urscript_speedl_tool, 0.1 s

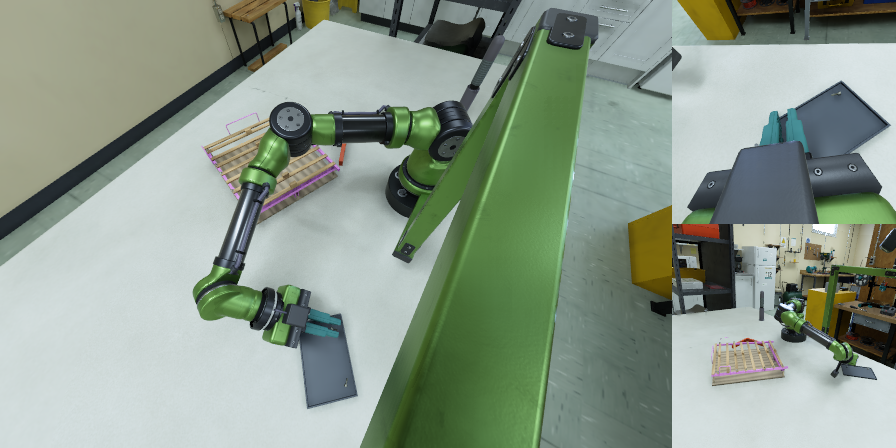R -10 488 31, 80 57 -17, -21 0 -98, 11. Camera 528, 0 88 47, 100 0 0

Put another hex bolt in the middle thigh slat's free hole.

speedl(in_tool([-0.018, 0.000, 0.012, 0.00, 0.00, 0.00]), a=5)
rq_move(225)
